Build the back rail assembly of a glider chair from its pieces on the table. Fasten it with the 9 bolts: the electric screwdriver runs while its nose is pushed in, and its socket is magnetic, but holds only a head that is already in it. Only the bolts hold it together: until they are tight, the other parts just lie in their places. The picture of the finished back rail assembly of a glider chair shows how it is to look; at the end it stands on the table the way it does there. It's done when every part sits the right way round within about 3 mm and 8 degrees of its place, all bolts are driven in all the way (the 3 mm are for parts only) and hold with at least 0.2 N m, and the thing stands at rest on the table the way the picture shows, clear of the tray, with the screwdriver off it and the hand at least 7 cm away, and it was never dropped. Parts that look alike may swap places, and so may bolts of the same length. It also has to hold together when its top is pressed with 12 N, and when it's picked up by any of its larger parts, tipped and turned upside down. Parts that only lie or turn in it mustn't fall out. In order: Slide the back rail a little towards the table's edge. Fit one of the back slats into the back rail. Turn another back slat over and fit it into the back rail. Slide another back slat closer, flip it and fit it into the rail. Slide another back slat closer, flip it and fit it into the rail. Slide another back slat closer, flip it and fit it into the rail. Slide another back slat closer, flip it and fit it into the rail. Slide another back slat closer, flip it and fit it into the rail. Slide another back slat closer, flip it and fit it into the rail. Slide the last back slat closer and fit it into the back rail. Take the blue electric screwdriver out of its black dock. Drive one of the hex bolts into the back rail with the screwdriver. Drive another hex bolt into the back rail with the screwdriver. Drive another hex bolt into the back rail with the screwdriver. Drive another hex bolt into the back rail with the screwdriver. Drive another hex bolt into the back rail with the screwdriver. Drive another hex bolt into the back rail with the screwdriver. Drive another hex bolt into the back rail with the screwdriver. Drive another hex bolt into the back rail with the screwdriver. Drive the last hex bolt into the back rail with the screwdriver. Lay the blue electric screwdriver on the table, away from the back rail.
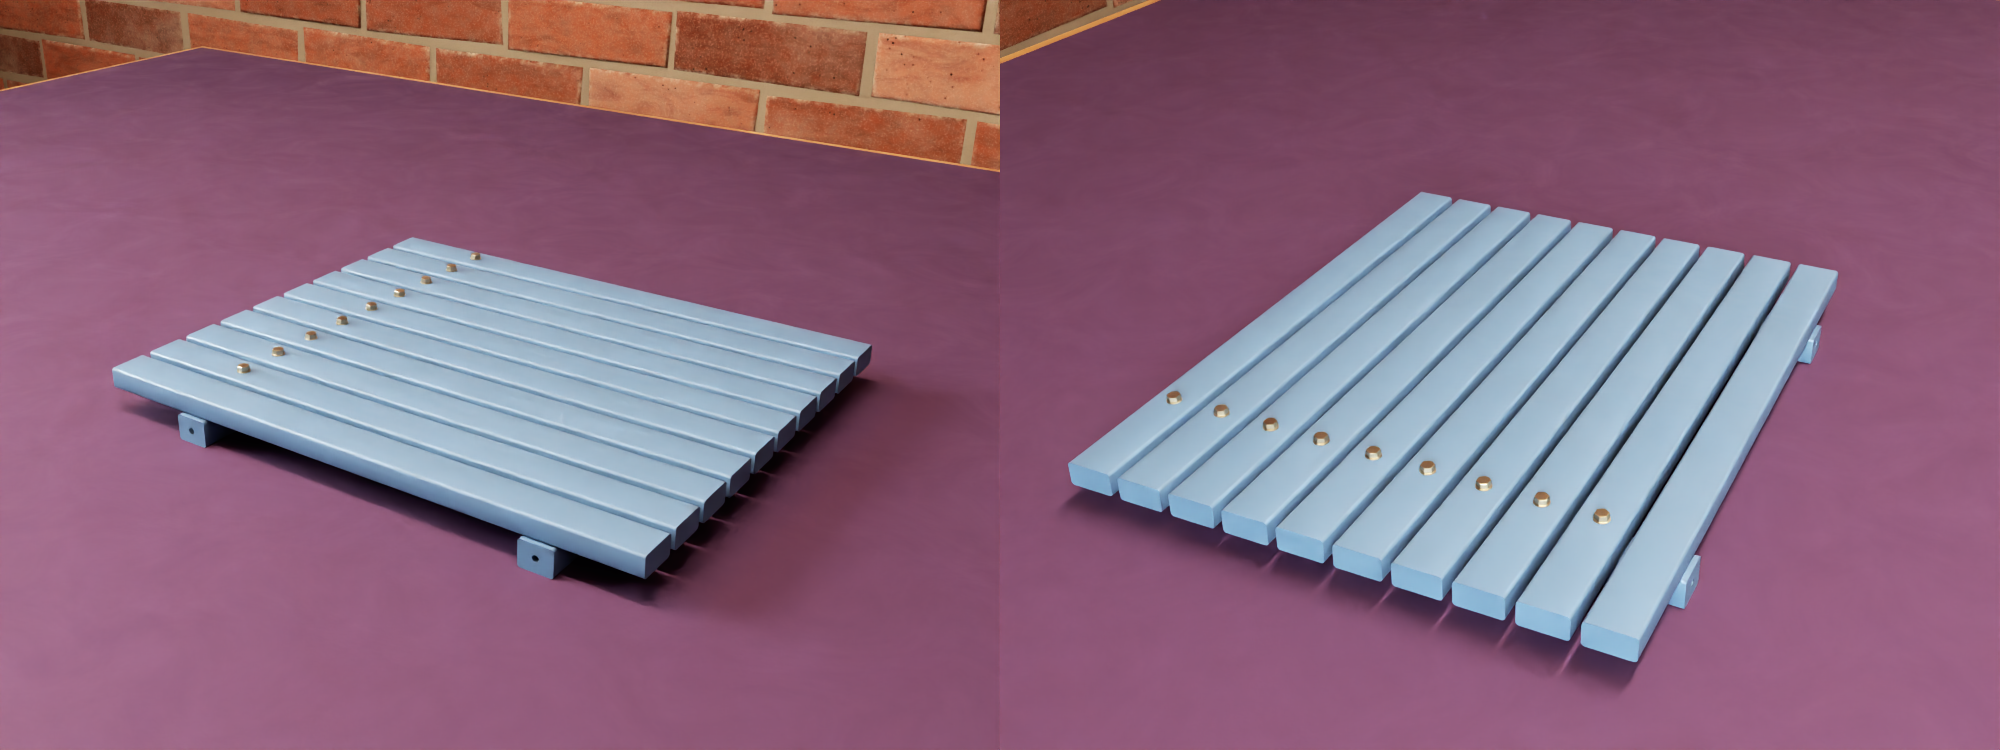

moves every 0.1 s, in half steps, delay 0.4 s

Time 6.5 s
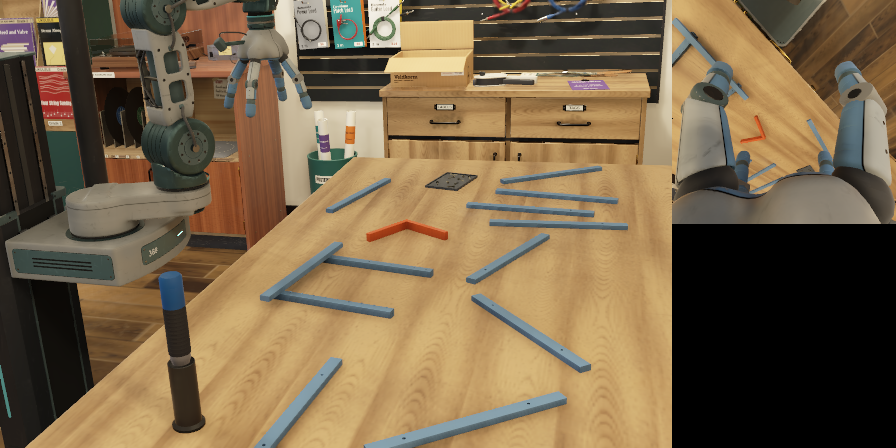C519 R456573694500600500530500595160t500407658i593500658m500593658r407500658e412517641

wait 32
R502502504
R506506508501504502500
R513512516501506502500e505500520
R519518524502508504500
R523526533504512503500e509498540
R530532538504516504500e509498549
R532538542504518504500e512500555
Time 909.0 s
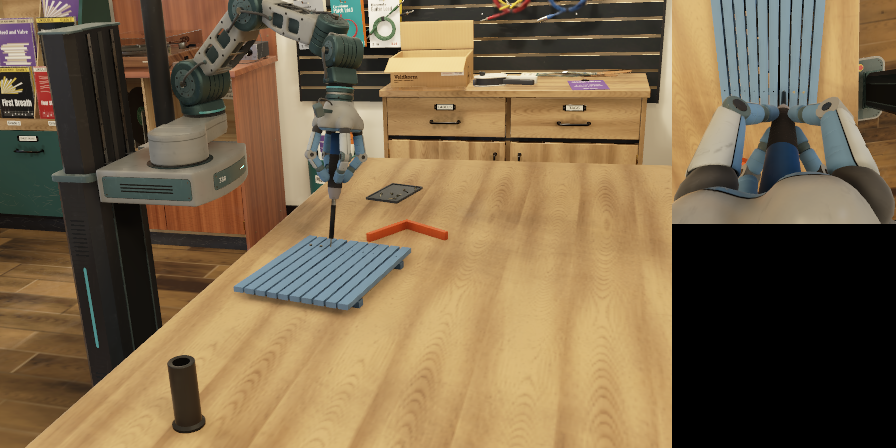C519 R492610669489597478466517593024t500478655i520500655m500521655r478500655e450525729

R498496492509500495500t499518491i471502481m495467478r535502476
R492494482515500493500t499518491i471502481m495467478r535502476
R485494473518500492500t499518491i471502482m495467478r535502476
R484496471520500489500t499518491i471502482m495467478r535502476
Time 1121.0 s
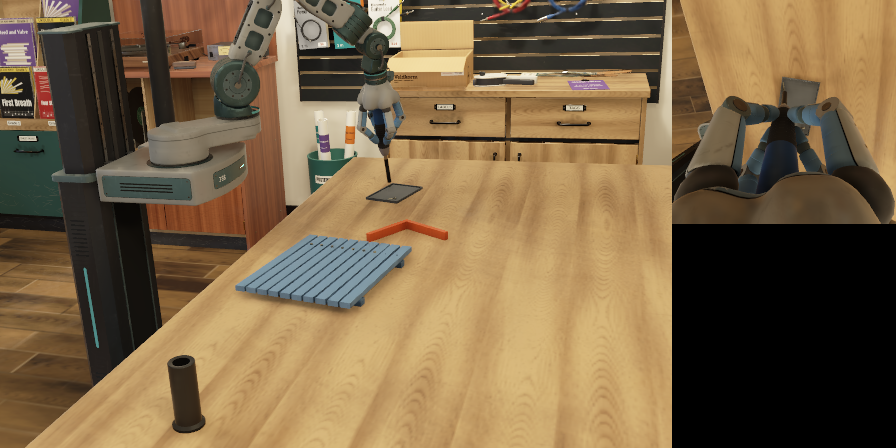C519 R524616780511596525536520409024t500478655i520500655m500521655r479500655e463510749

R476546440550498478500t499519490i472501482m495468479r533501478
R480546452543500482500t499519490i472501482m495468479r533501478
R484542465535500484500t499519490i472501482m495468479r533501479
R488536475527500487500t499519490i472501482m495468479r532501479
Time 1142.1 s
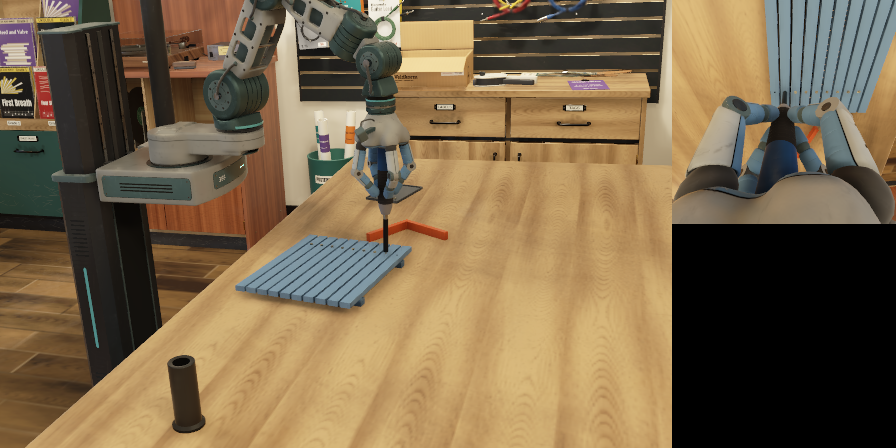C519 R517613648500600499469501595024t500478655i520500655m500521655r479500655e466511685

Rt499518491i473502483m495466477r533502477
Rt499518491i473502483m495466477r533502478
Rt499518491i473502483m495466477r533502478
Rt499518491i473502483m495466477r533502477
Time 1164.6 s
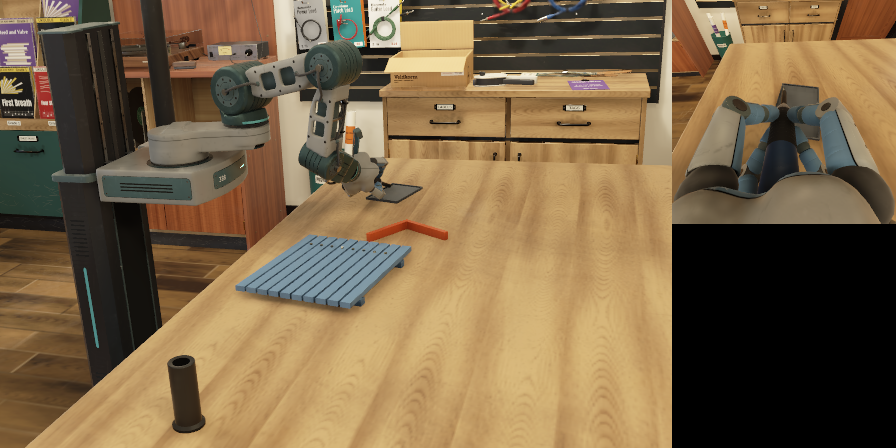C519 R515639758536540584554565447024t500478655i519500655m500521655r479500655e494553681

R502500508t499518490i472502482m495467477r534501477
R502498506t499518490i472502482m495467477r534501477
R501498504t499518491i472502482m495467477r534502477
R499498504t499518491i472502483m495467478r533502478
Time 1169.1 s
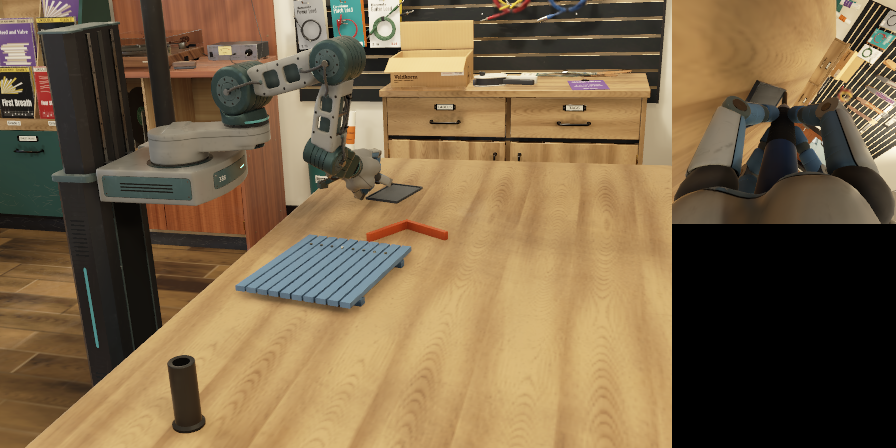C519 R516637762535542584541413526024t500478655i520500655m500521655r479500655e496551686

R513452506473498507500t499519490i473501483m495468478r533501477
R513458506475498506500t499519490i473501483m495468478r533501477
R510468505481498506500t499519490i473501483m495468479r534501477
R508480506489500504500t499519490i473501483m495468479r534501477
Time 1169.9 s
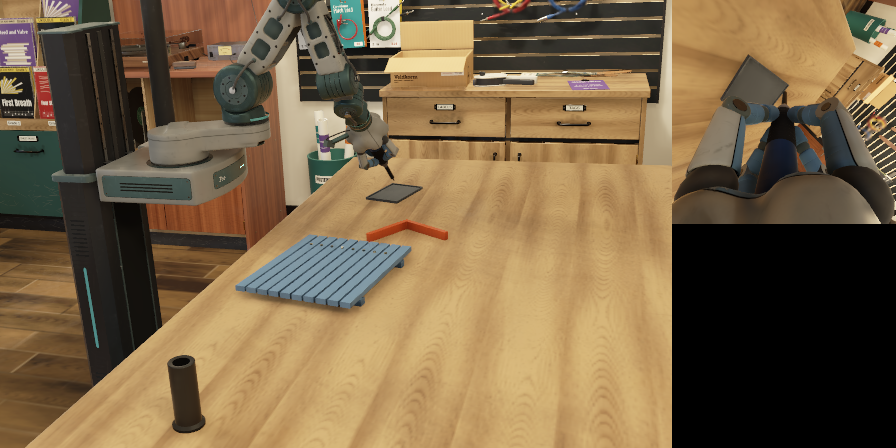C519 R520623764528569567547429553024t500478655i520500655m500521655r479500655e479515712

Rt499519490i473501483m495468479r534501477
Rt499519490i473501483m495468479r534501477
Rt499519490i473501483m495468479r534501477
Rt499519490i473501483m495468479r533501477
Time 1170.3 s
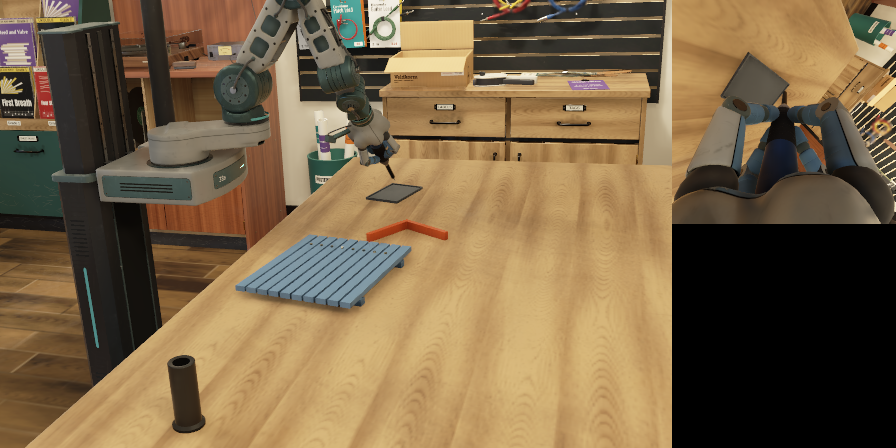C519 R521622764527571565548431555024t500478655i520500655m500521655r479500655e476513715

Rt499519490i473501483m495468479r533501477
Rt499519490i473501483m495468479r534501477
Rt499519490i473501483m495468479r534501477
Rt499519490i473501483m495468479r534501477
Rt499519490i473501483m495468479r534501477
Rt499519490i473501483m495468479r534501477
Rt499519490i473501483m495468479r534501477
Rt499519490i473501483m495468479r534501477
Rt499519490i473501483m495468479r534501477
Rt499519490i473501483m495468479r534501477
Rt499519490i473501483m495468479r534501477
Rt499519490i473501483m495468479r534501477
Rt499519490i473501483m495468479r534501477
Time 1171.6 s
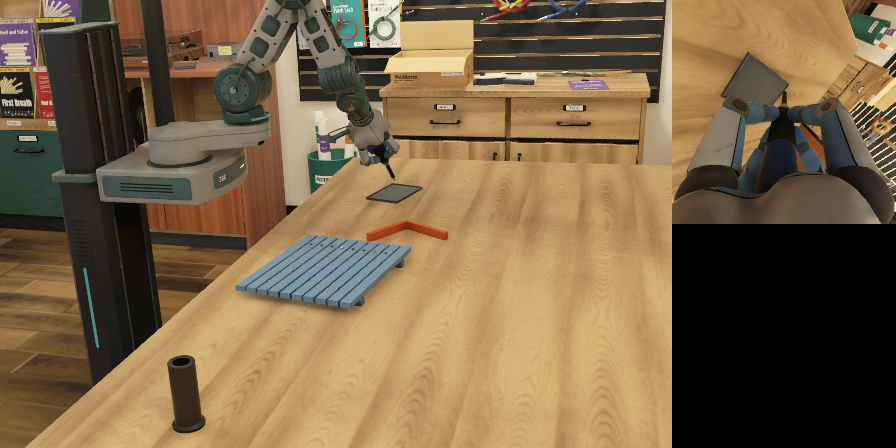C519 R521622764527571565548431555024t500478655i520500655m500521655r479500655e476513715

Rt499519490i473501483m495468479r534501477
Rt499519490i473501483m495468479r534501477
Rt499519490i473501483m495468479r534501477
Rt499519490i473501483m495468479r534501477
Rt499519490i473501483m495468479r534501477
Rt499519490i473501483m495468479r534501477
Rt499519490i473501483m495468479r534501477
Rt499519490i473501483m495468479r534501477
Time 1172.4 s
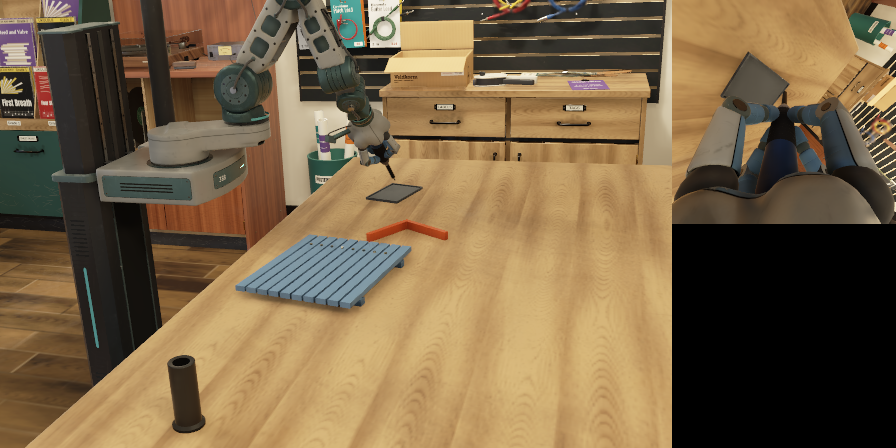C519 R521622764527571565548431555024t500478655i520500655m500521655r479500655e476513715

Rt499519490i473501483m495468479r534501477
Rt499519490i473501483m495468479r534501477
Rt499519490i473501483m495468479r534501477
Rt499519490i473501483m495468479r534501477
Rt499519490i473501483m495468479r534501477
Rt499519490i473501483m495468479r534501477
Rt499519490i473501483m495468479r534501477
Rt499519490i473501483m495468479r534501477
Rt499519490i473501483m495468480r534501477
Rt499519490i473501483m495468480r534501477
Rt499519490i473501483m495468479r534501477
Rt499519490i473501483m495468479r534501477
Rt499519490i473501483m495468479r534501477
Rt499519490i473501483m495468479r534501477
Rt499519490i473501483m495468479r534501477
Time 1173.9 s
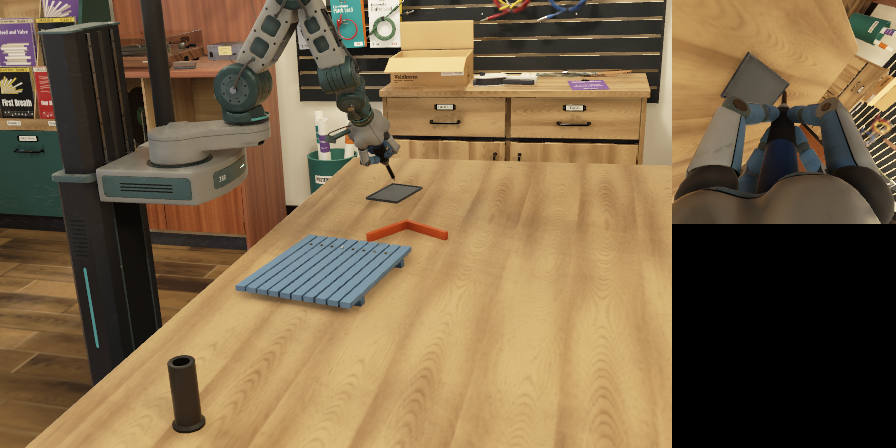C519 R521622764527571565548431555024t500478655i520500655m500521655r479500655e476513715

Rt499519490i473501483m495468479r534501477
Rt499519490i473501483m495468479r534501477
Rt499519490i473501483m495468479r534501477
Rt499519490i473501483m495468479r534501477
R499498498t499519490i473501483m495468479r534501477
R499494492497500499500t499519490i473501483m495468479r534501477
R500490481493498498500t499519490i473501483m495468479r534501477
R500482468491494499500t499519490i473501483m495468479r534501477
R502474460489492497500t499519490i473501483m495468479r534501477
R504470446482490497500t499519490i473501483m495468479r534501477
R502466436478486497500t499519490i473501483m495468479r534501477
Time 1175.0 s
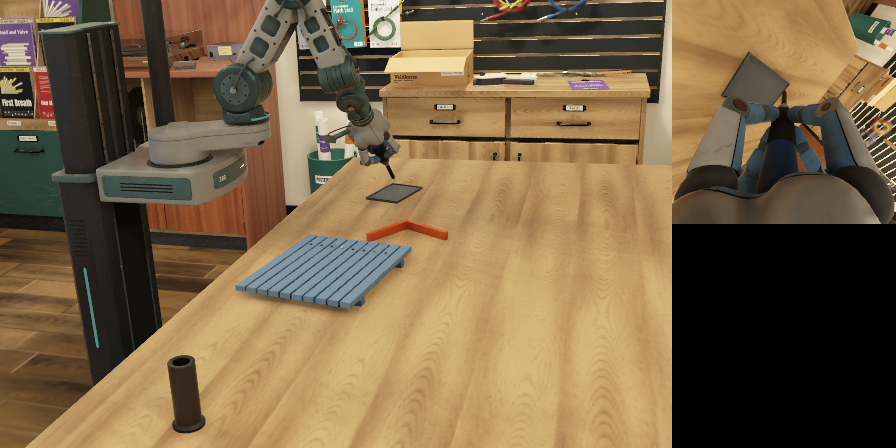C519 R521621763527571565547431555024t500478655i520500655m500521655r479500655e476513715

R504464421476484497500t499519490i473501483m495468479r534501477
R506462410474482498500t499519490i473501483m495468479r534501477
R508464403470480499500t499519490i473501483m495468480r534501477
R507466403468478500500t499519490i473501483m495468479r534501476e476492497
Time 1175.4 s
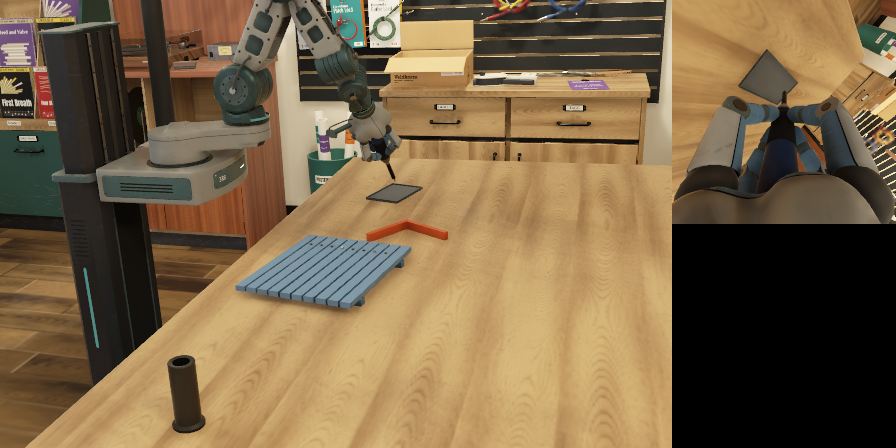C519 R521617755525576560543436564024t500478655i520500655m500521655r479500655e469509714

R507470403468476500500t499519490i473501483m495468479r534501477
R508474401469476502500t499519490i473501483m495468479r534501477
R508478396470476504500t499519490i473501483m495468480r534501477
R509480398470476504500t499519490i473501483m495468479r534501476
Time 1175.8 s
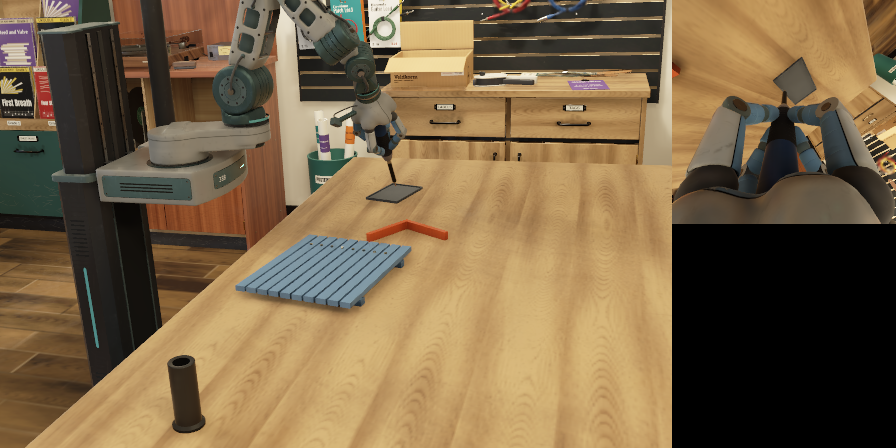C519 R522610736520586547533449579024t500478655i520500655m500521655r479500655e460505712

R510484400470474505500t499519490i473501483m495468479r534501476
R510490400470472505500t499519490i473501483m495468479r534501476
R511494398469472508500t499519490i473501483m495468479r534501476
R509496398470474510500t499519490i473501483m495468479r534501477
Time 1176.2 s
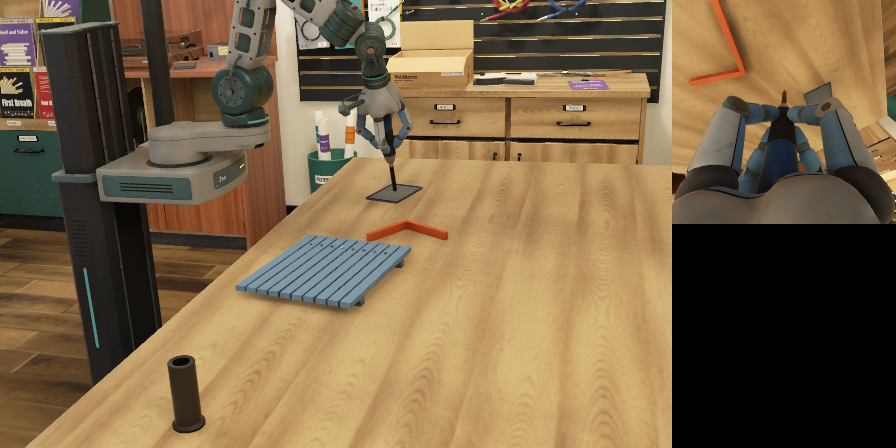C519 R523605715512595530519468593024t500478655i520500655m500521655r479500655e458504710

R510498400471474509500t499519490i473501483m495468479r534501476
R510502400472474511500t499519490i473501483m495468479r534501476
R508506409474476511500t499519490i473501483m495468479r534501476
R508510422476478512500t499519490i473501483m495468479r534501477
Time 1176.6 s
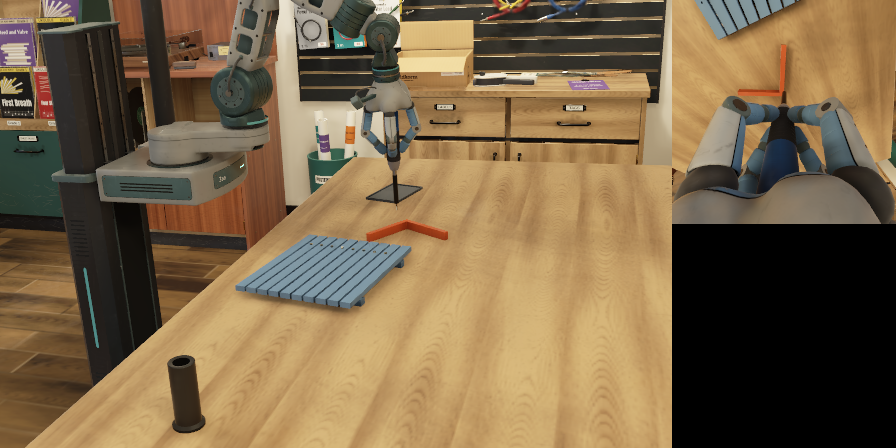C519 R525603693504599511500489599024t500478655i520500655m500521655r479500655e461505706

R506510435480482511500t499519490i473501483m495468479r534501477
R506510446483486507500t499519490i473501483m495468479r534501477
R504510459487488506500t499519490i473501483m495468479r534501476
R503508470491490505500t499519490i473501483m495468479r534501476
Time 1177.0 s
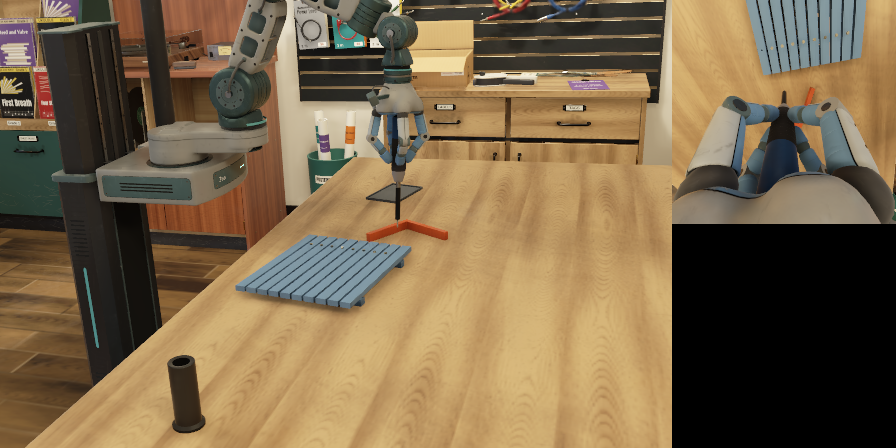C519 R527603672496600493483507598024t500478655i520500655m500521655r479500655e468509701

R501506479493494504500t499519490i473501483m495468479r534501477
R501504485494496502500t499519490i473501483m495468479r534501477
R501502489t499519490i473501483m495468479r534501477
R500500494498498501500t499519490i473501483m495468479r534501477
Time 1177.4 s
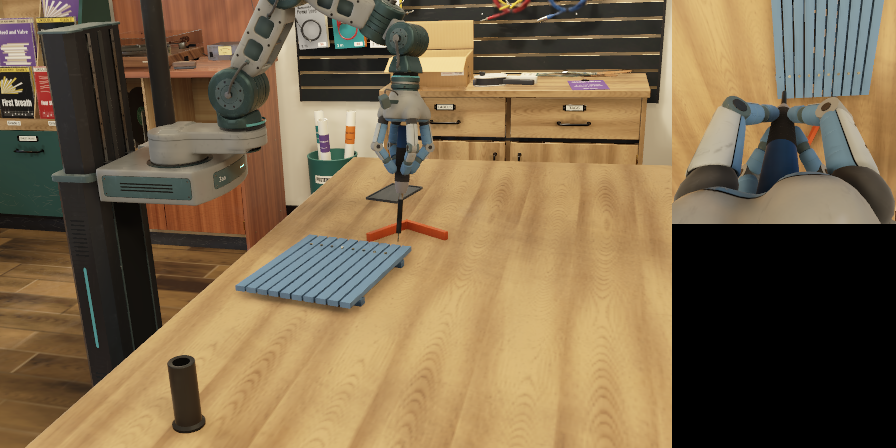C519 R528605660491598481471516594024t500478655i520500655m500521655r479500655e474512698

Rt499519490i473501483m495468479r534501477
R500498500t499519490i473501483m495468479r534501477
Rt499519490i473501483m495468479r534501477
Rt499519490i473501483m495468479r534501477
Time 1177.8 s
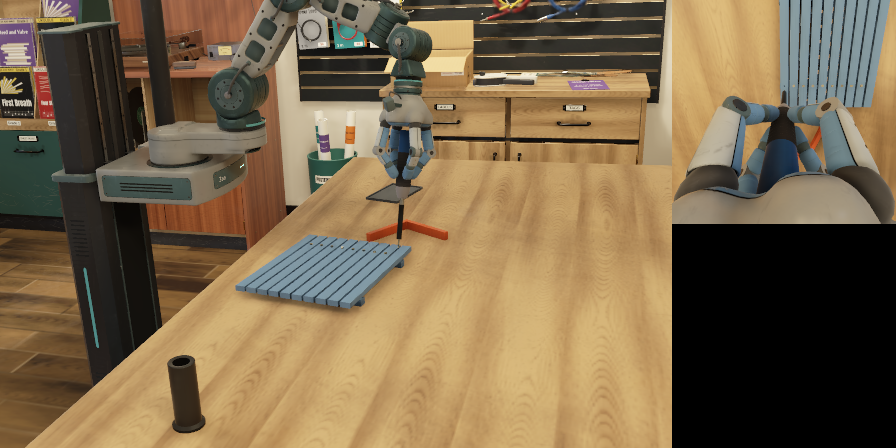C519 R528607657490597477467518593024t500478655i520500655m500521655r479500655e476513697

Rt499519490i473501483m495468479r534501477
Rt499519490i473501483m495468479r534501477
Rt499519490i473501483m495468479r534501477
Rt499519490i473501483m495468479r534501477
Rt499519490i473501483m495468479r534501477
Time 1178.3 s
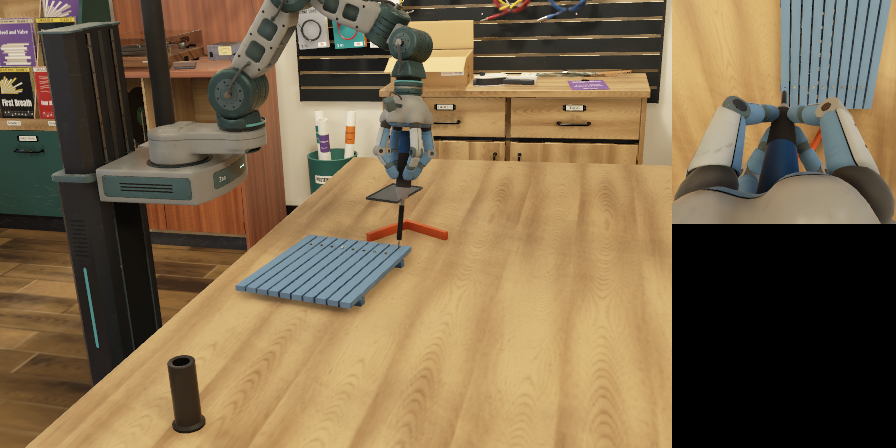C519 R528607656490597477467519592024t500478655i520500655m500521655r479500655e476514697

Rt499519490i473501483m495468479r534501477
Rt499519490i473501483m495468479r534501477
Rt499519490i473501483m495468479r534501477
R499498498t499519490i473501483m495468479r534501477
R497502497t499519490i473501483m495468479r534501477
R496504495t499519490i473501483m495468479r534501477
R496504493t499519490i473501483m495468479r534501477
R496504493t499519490i473501483m495468479r534501477
R496504493502500499500t499519490i473501483m495468479r534501477
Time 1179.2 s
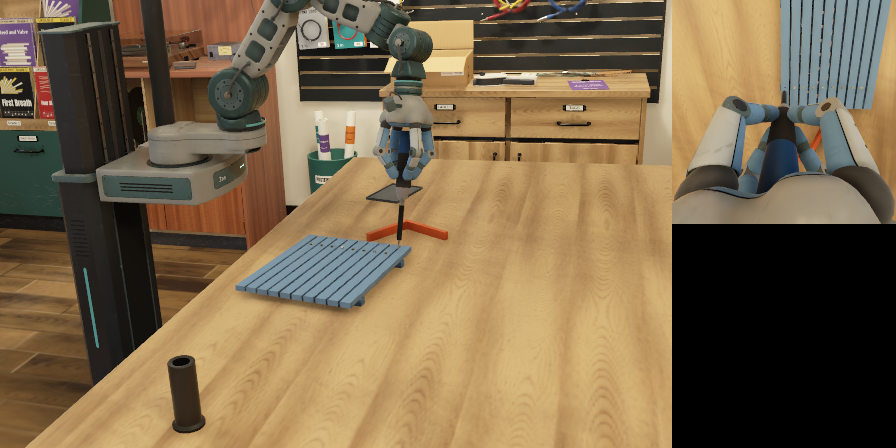C519 R528607656490597477467519592024t500478655i520500655m500521655r479500655e476514697

R496504495t499519490i473501483m495468479r534501477
R497504499t499519490i473501483m495468479r534501477
R500504500t499519490i472501483m495468479r534501477
R501504502t499519490i472501483m495468479r534501477
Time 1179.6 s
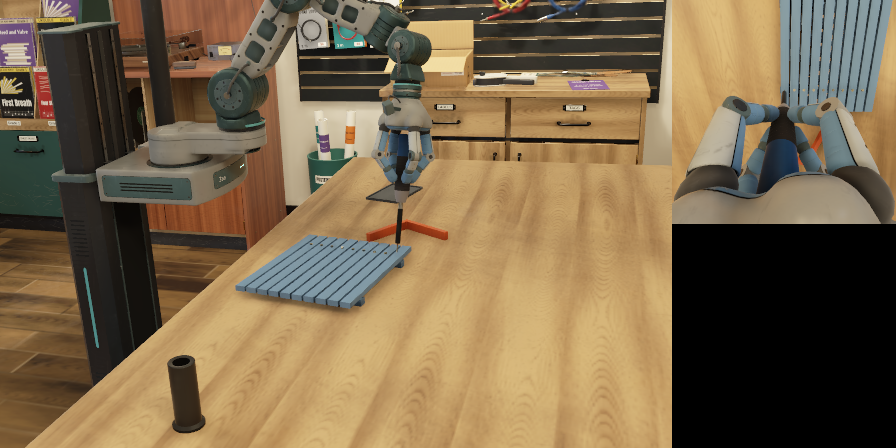C519 R527609655489597477467519593024t500478655i520500655m500521655r479500655e476514696

R501504502t499519490i473501483m495468479r534501477
R501500504t499519490i473501483m495468479r534501477
R501498502502500499500t499519490i472501483m495468479r534501477
R496494493508500498500t499519489i472501482m495468479r534501476
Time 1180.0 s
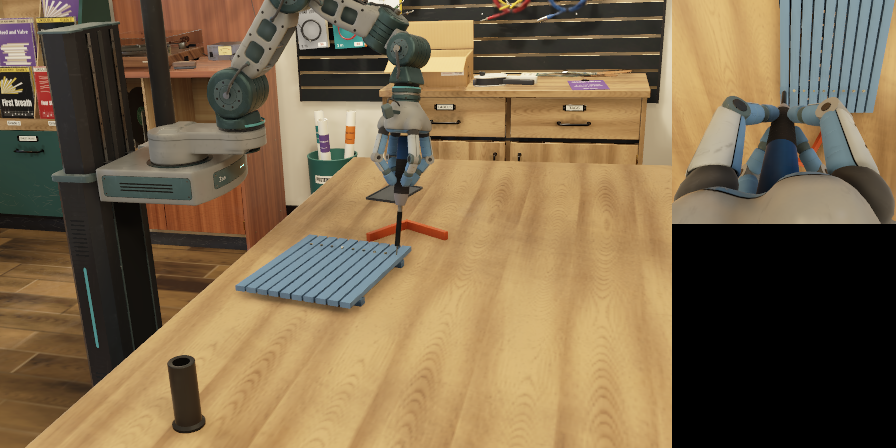C519 R527610654490597477467518593024t500478655i520500655m500521655r479500655e476514695

R490492482515500493500t499519490i473501483m495468479r534501476
R485492473520500489500t499519490i473501483m495468479r534501477
R484496469520500489500t499519490i472501483m495468479r534501477
R487498473518500490500t499519490i472501483m495468479r534501477
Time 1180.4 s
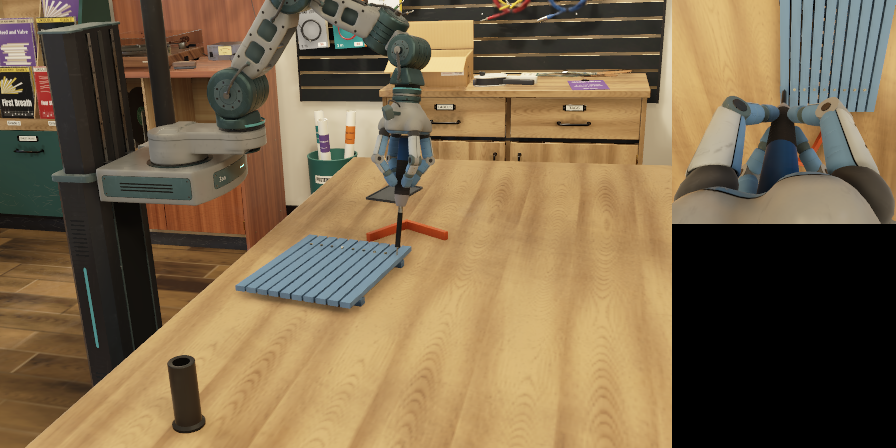C519 R527610655490597478467517593024t500478655i520500655m500521655r479500655e476514695

R490500476515500493500t499519490i472501483m495468479r534501477
R491498480511500494500t499519490i472501482m495468479r534501476
R493498485509500495500t499519490i472501483m495468479r534501477
R496498493t499519490i472501483m495468479r534501477
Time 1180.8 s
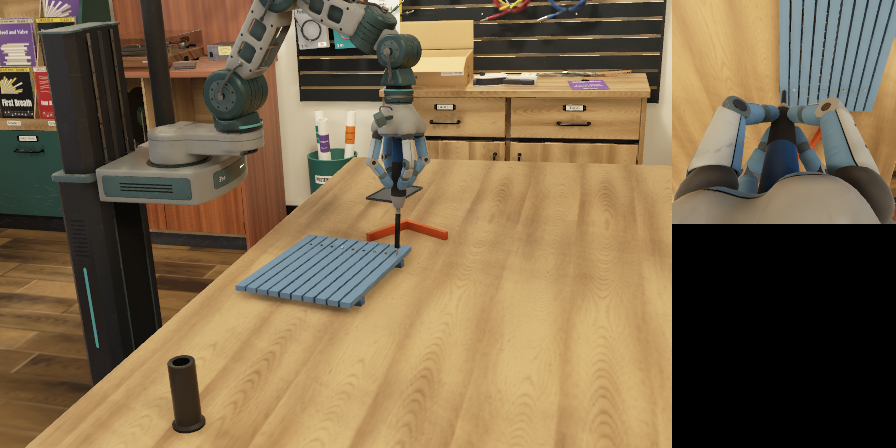C519 R524610649496599491468507594024t500478655i520500655m500521655r479500655e471513688

Rt499519490i472501483m495468479r534501477
Rt499519490i472501483m495468479r534501477
Rt499519490i472501482m495468479r534501476
Rt499519490i472501482m495468479r534501476
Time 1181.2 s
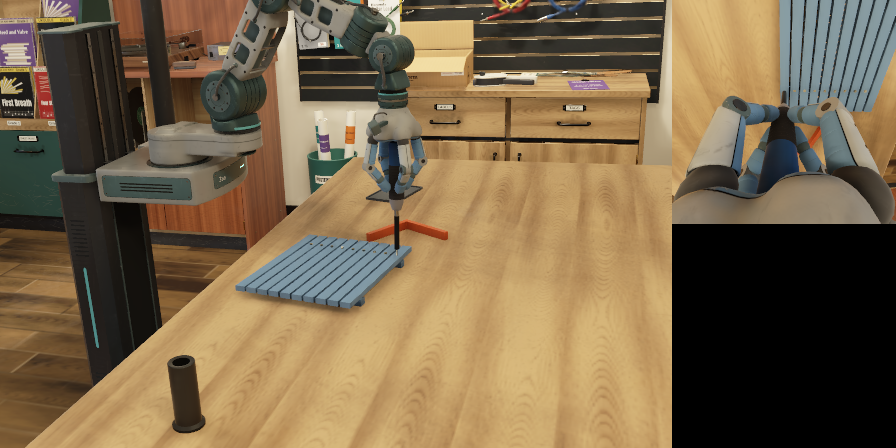C519 R523610646500600498468502595024t500478655i520500655m500521655r479500655e468513682

Rt499519490i472501483m495468479r534501477
Rt499519490i472501483m495468479r534501477
Rt499519490i472501483m495468479r534501477
Rt499519490i472501482m495468479r534501476
Rt499519490i472501482m495468479r534501476
R500500500t499519490i472501483m495468479r534501477
R500504500t499519490i472501483m495468479r534501477
R500506500t499519490i472501483m495468479r534501477
R498506501t499519490i472501482m495468479r534501476
R498504501t499519490i472501482m495468479r534501476
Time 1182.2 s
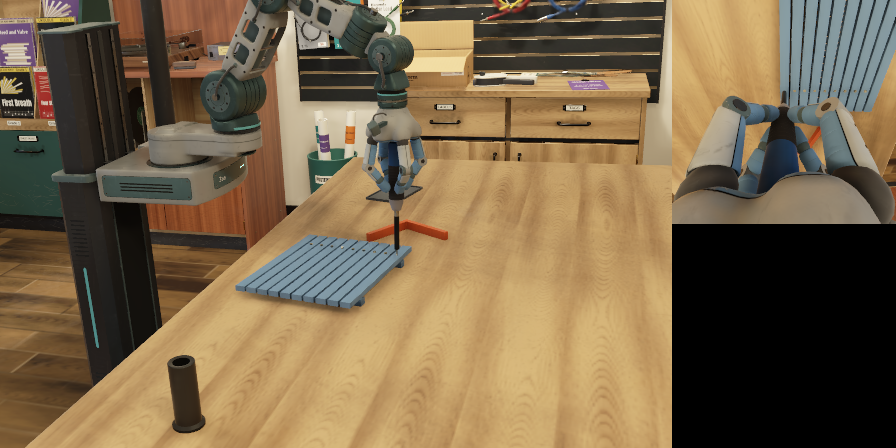C519 R523610646500600498468501595024t500478655i520500655m500521655r479500655e468513682

R500504500t499519490i472501482m495468479r534501476
R500506500t499519490i472501482m495468479r533501477
Rt499519490i472501482m495468479r533501477
R500506500t499519490i472501482m495468479r533501477
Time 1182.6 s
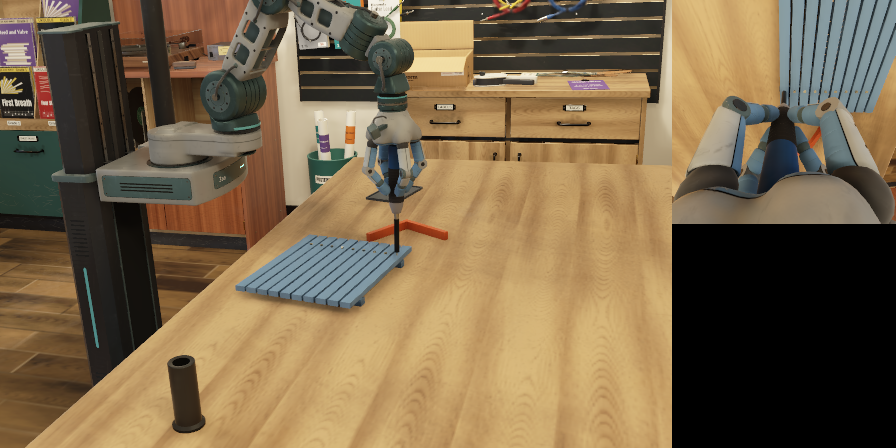C519 R523612646500600498468501595024t500478655i520500655m500521655r479500655e469513682

Rt499519490i472501482m495468479r533501477
Rt499519490i472501482m495468479r533501477
R500506500t499519490i472501482m495468479r533501477
Rt499519490i472501482m495468479r533501477
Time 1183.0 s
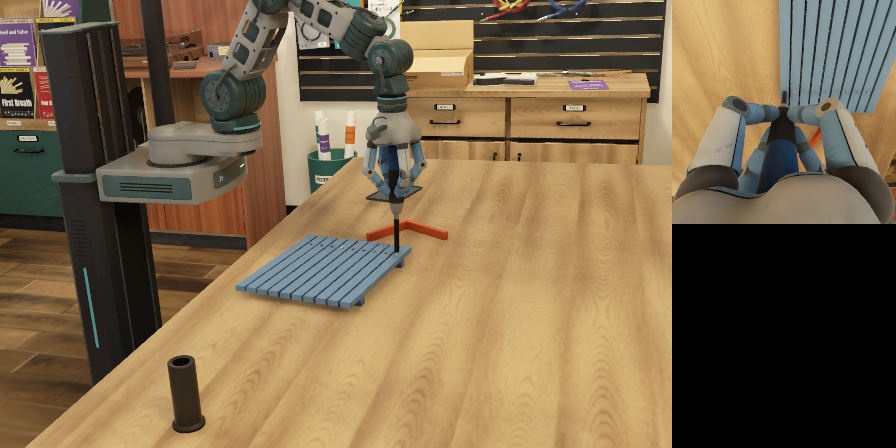C519 R523612646500600498468502595024t500478655i520500655m500521655r479500655e469513682

Rt499519490i472501482m495468479r533501477
R500506500t499519490i472501482m495468479r533501477
Rt499519490i472501482m495468479r533501477
Rt499519490i472501482m495468479r533501477
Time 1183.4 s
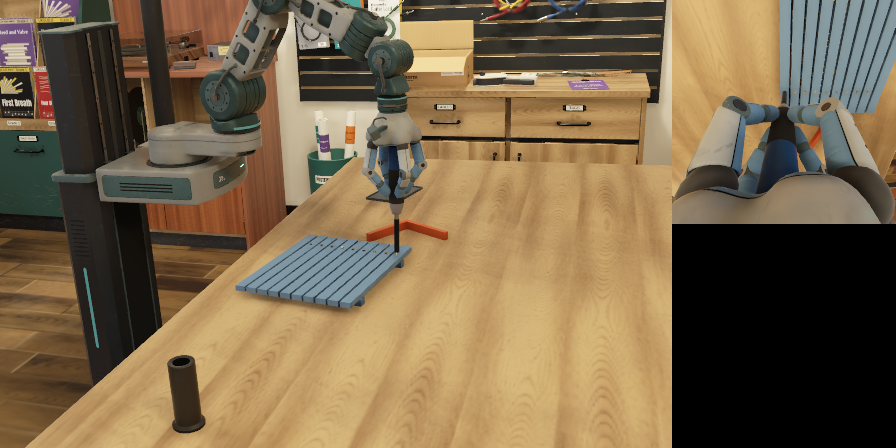C519 R523612646500600498468502595024t500478655i519500655m500521655r479500655e469513681

R498506501t499519490i472501482m495468479r533501477
Rt499519490i472501482m495468479r533501477
R500506500t499519490i472501482m495468479r533501477
R500508500t499519490i472501482m495468479r533501477
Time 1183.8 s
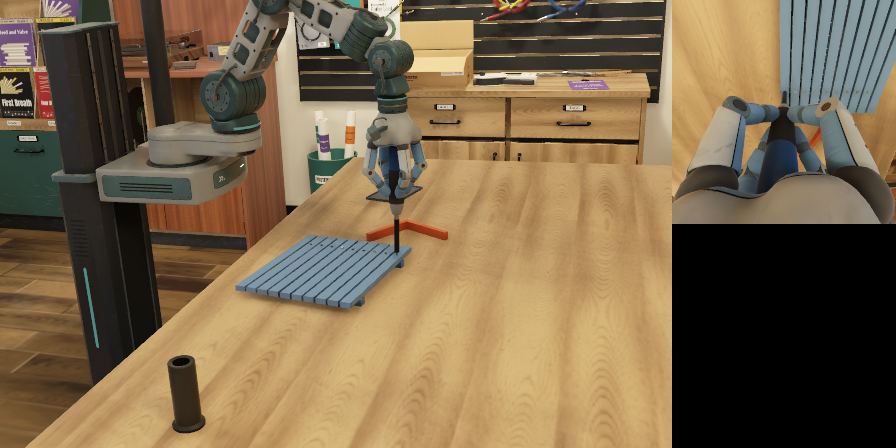C519 R523612646500600498468502595024t500478655i519500655m500521655r479500655e469513681

Rt499519490i472501482m495468479r533501477
Rt499519490i472501482m495468479r533501477
Rt499519490i472501482m495468479r533501477
Rt499519490i472501482m495468479r533501477
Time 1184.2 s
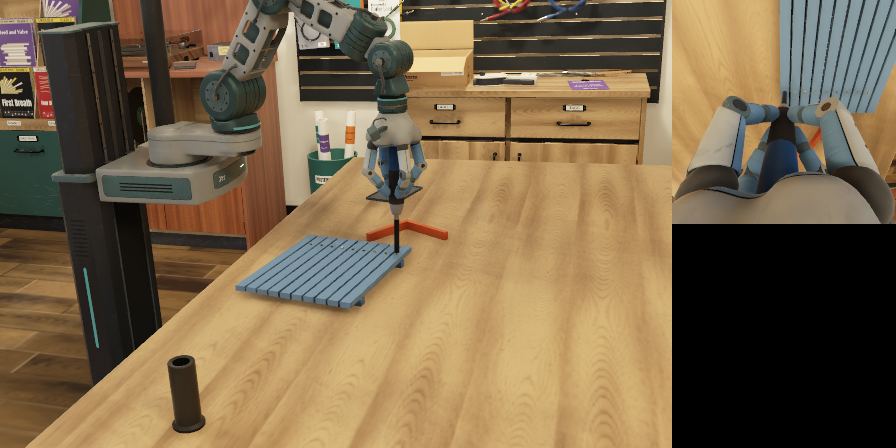C519 R523612646500600498468502595024t500478655i519500655m500521655r479500655e469513681

Rt499519490i472501482m495468479r533501477
Rt499519490i472501482m495468479r533501477
Rt499519490i472501482m495468479r533501477
R500508500t499519490i472501482m495468479r533501477
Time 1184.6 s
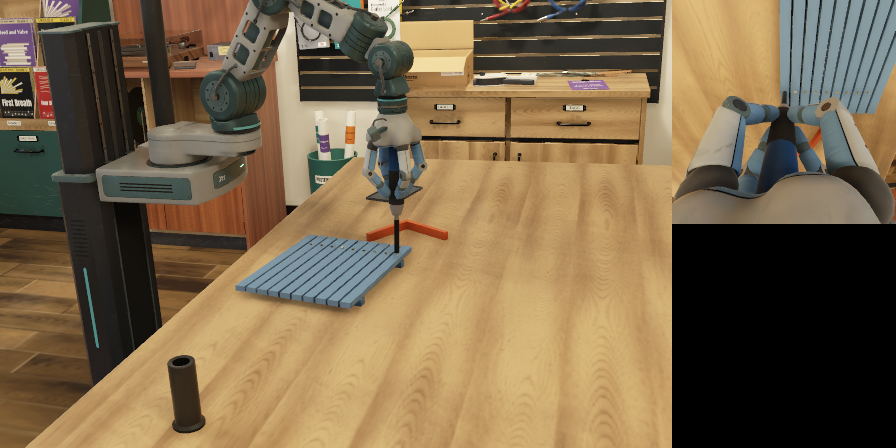C519 R523613646500600498468502595024t500478655i519500655m500521655r479500655e469513681

Rt499519490i472501482m495468479r533501477
Rt499519490i472501482m495468479r533501477
Rt499519490i472501482m495468479r533501477
Rt499519490i473501482m495468479r533501477
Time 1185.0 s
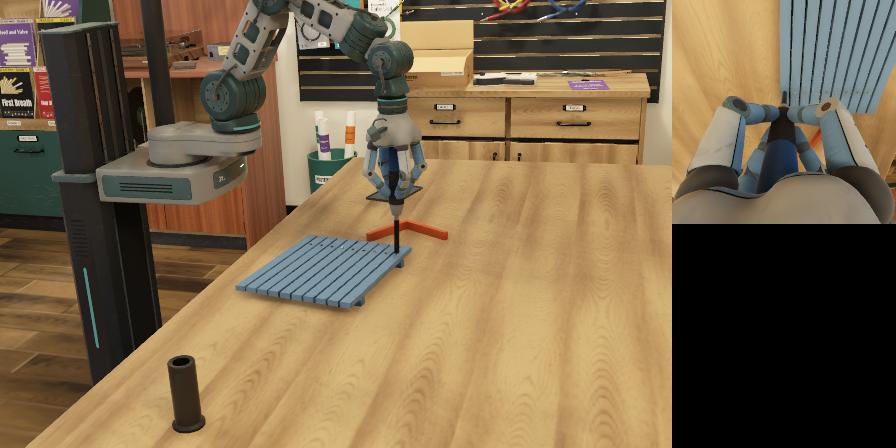C519 R523613646500600498468502595024t500478655i519500655m500521655r479500655e469513681

Rt499519490i473501482m495468479r533501477
Rt499519490i473501483m495468479r533501477
Rt499519490i473501483m495468479r533501477
Rt499519490i473501483m495468479r533501477
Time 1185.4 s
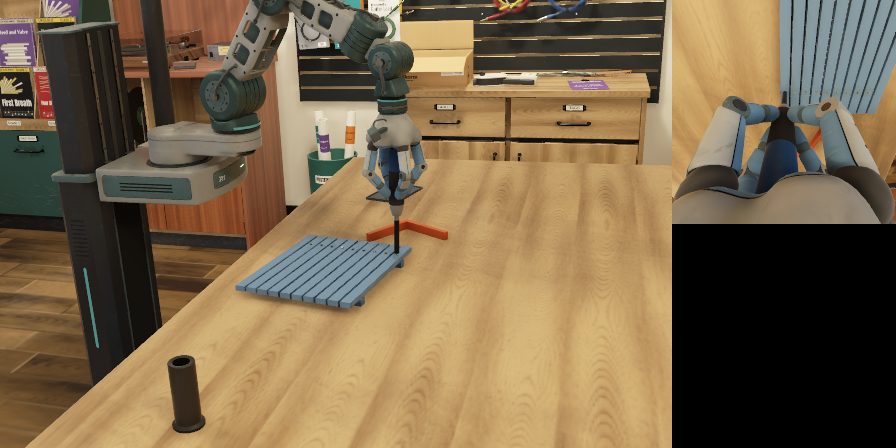C519 R523613646500600498468502595024t500478655i519500655m500521655r479500655e469514681

R498504501t499519490i473501483m495468479r533501477
Rt499519490i473501483m495468479r533501477
R498506501t499519490i473501483m495468479r533501477
R500508500t499519490i473501483m495468479r533501477
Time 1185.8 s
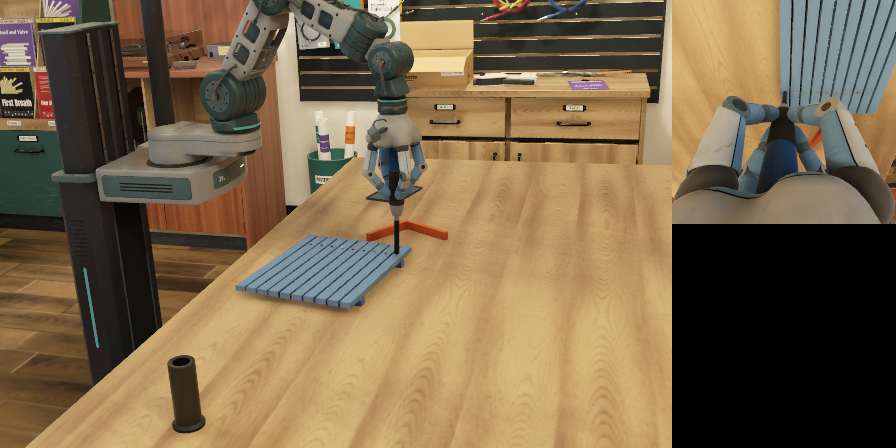C519 R523613646500600498468502595024t500478655i519500655m500521655r479500655e469514681

Rt499519490i473501483m495468479r533501477
Rt499519490i473501483m495468479r533501478
Rt499519490i473501483m495468479r533501478
Rt499519490i473501483m495468479r533501477
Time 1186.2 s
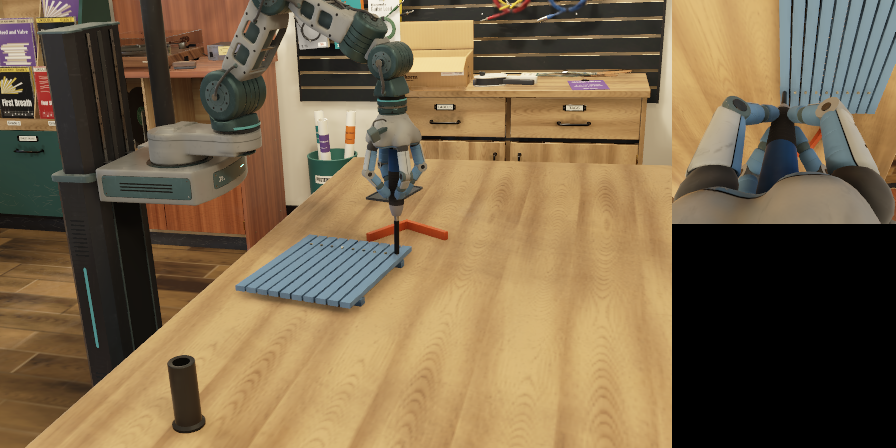C519 R523613646500600498468502595024t500478655i519500655m500521655r479500655e469513681

R500508500t499519490i473501483m495468479r533501477
Rt499519490i473501483m495468479r533501477
Rt499519490i473501483m495468479r533501477
Rt499519490i473501483m495468479r533501478
